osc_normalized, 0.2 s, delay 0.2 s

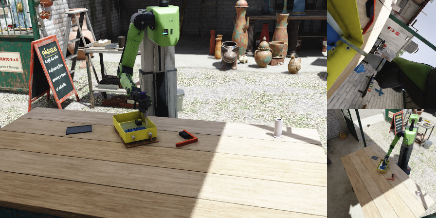R 593 -338 957, 81 -59 -3, 59 80 5, 0, tips 37 65 102, 20 35 73, 5 34 72, -9 30 67. Base. Camera 2179 -751 1590, -88 30 -37, 34 94 -3

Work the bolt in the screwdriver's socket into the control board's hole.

[0.000, 0.000, 0.000, 0.000, 0.000, 0.000, 1.00, 0.000, 0.000, 0.000, 0.000, 0.000, 0.000, 0.007, -0.001, -0.001, 0.000, 0.000, 0.000, 0.000, 0.000, 0.000]
